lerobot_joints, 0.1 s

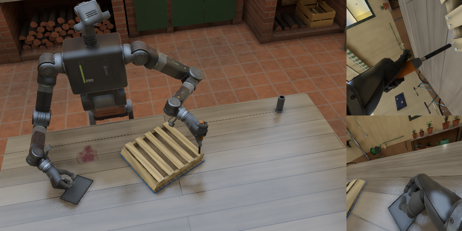R joints 1 22 1 97 71 -55 9, 443 -176 58, 2 82 -58, 100 -2 0, 2, tips 18 35 106, 18 60 108, 6 43 74, -10 40 66, -22 39 59. L joints 0 56 -12 124 -16 -82 -4, 413 498 215, 12 94 -32, -99 15 6, 0, tips 65 -96 79, 21 -30 70, 6 -28 60, -11 -27 53, -27 -34 63. Torso joints 326. Base. Camera 1534 154 1415, -72 11 -68, 18 98 -4
{"right_j1.pos": 0.7, "right_j2.pos": 21.7, "right_j3.pos": 0.9, "right_j4.pos": 97.4, "right_j5.pos": 71.2, "right_j6.pos": -54.8, "right_j7.pos": 8.9, "right_grip.pos": 2, "right_thumb_x.pos": 17.7, "right_thumb_y.pos": 34.6, "right_thumb_z.pos": 106.3, "right_index_x.pos": 18.3, "right_index_y.pos": 59.6, "right_index_z.pos": 107.7, "right_middle_x.pos": 6.1, "right_middle_y.pos": 43.2, "right_middle_z.pos": 74.3, "right_ring_x.pos": -10.3, "right_ring_y.pos": 40.1, "right_ring_z.pos": 65.8, "right_little_x.pos": -21.5, "right_little_y.pos": 39.4, "right_little_z.pos": 59.4, "left_j1.pos": 0.3, "left_j2.pos": 55.9, "left_j3.pos": -11.6, "left_j4.pos": 124.3, "left_j5.pos": -15.9, "left_j6.pos": -81.8, "left_j7.pos": -4.1, "left_grip.pos": 0, "left_thumb_x.pos": 65.2, "left_thumb_y.pos": -95.9, "left_thumb_z.pos": 78.6, "left_index_x.pos": 21.4, "left_index_y.pos": -30.0, "left_index_z.pos": 70.3, "left_middle_x.pos": 5.8, "left_middle_y.pos": -28.3, "left_middle_z.pos": 59.6, "left_ring_x.pos": -11.0, "left_ring_y.pos": -27.2, "left_ring_z.pos": 53.1, "left_little_x.pos": -27.0, "left_little_y.pos": -33.8, "left_little_z.pos": 63.2, "t1.pos": 326.3, "forward.pos": 0.0, "left.pos": 0.0, "turn_left.pos": 0.0}

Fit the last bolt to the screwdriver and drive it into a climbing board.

{"right_j1.pos": 0.6, "right_j2.pos": 21.7, "right_j3.pos": 0.9, "right_j4.pos": 97.4, "right_j5.pos": 71.2, "right_j6.pos": -54.8, "right_j7.pos": 9.0, "right_grip.pos": 2, "right_thumb_x.pos": 17.4, "right_thumb_y.pos": 34.9, "right_thumb_z.pos": 106.3, "right_index_x.pos": 19.0, "right_index_y.pos": 59.1, "right_index_z.pos": 107.6, "right_middle_x.pos": 5.7, "right_middle_y.pos": 43.5, "right_middle_z.pos": 73.9, "right_ring_x.pos": -10.4, "right_ring_y.pos": 40.3, "right_ring_z.pos": 65.2, "right_little_x.pos": -21.0, "right_little_y.pos": 39.6, "right_little_z.pos": 58.8, "left_j1.pos": 0.7, "left_j2.pos": 55.7, "left_j3.pos": -11.8, "left_j4.pos": 124.0, "left_j5.pos": -15.8, "left_j6.pos": -81.8, "left_j7.pos": -4.3, "left_grip.pos": 0, "left_thumb_x.pos": 64.3, "left_thumb_y.pos": -95.4, "left_thumb_z.pos": 80.1, "left_index_x.pos": 21.8, "left_index_y.pos": -29.4, "left_index_z.pos": 67.3, "left_middle_x.pos": 5.6, "left_middle_y.pos": -30.7, "left_middle_z.pos": 58.9, "left_ring_x.pos": -11.1, "left_ring_y.pos": -27.9, "left_ring_z.pos": 50.6, "left_little_x.pos": -27.1, "left_little_y.pos": -34.1, "left_little_z.pos": 60.7, "t1.pos": 326.3, "forward.pos": 0.0, "left.pos": 0.0, "turn_left.pos": 0.0}
